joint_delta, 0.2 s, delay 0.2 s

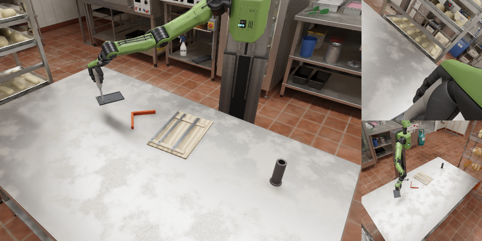R joints 36 51 45 -77 68, 442 -723 154, -3 -8 -100, -14 -99 8, 21, tips 15 16 124, 23 52 125, 6 54 126, -10 43 56. Torso joints 723. Base. Camera 1533 145 845, -76 -27 -59, -33 94 0

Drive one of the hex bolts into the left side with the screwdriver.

R509498486527481485t503521496i497488494m499492496
